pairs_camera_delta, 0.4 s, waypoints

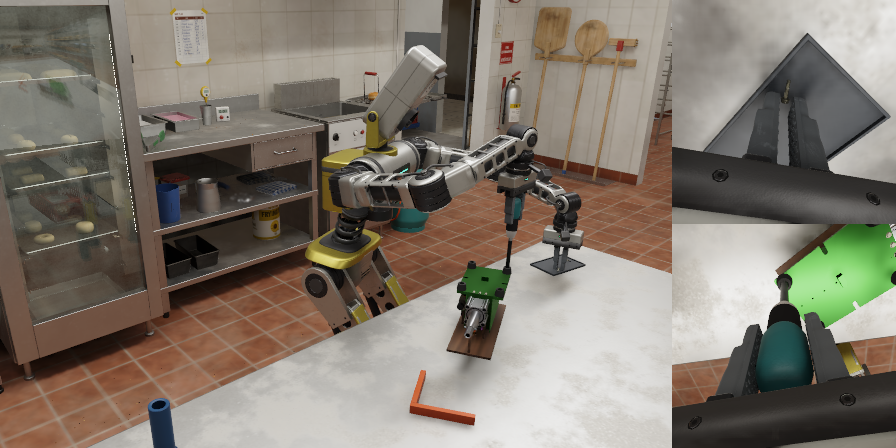R 461 -18 1526, 1 94 35, -72 25 -65, 35. L 704 131 1853, 1 94 35, -85 -18 50, 10. Base. Camera 798, -1 -94 -35

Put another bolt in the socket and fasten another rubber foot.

R: position x=+1 y=+6 z=+2 rotation rx=+0.0 ry=-0.1 rz=+0.3 grip=-10 | L: position x=+0 y=+1 z=+0 rotation rx=+0.0 ry=+0.0 rz=+0.1 grip=-7 | base forward=+0 left=+0 turn_left=+0.0
